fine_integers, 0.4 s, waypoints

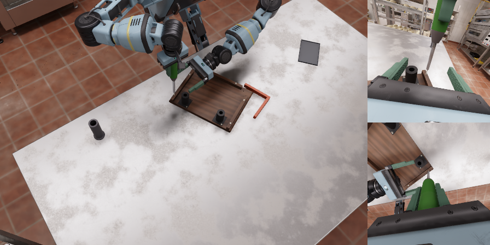R 422 -353 973, -3 1 -100, 2 -100 -1, 33. L 426 -304 868, 2 -98 -18, -100 -2 0, 100. Base. Camera 1085 -767 1961, -39 28 -88, 57 82 1
42245,-35262,97266,-31335,-273,500,3303,42643,-30357,86758,13500,-13315,11323,10031,0,0,0

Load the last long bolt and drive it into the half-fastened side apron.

42249,-35280,97387,-31334,-276,514,0,42667,-30370,86735,13503,-13314,11320,10031,3,0,0
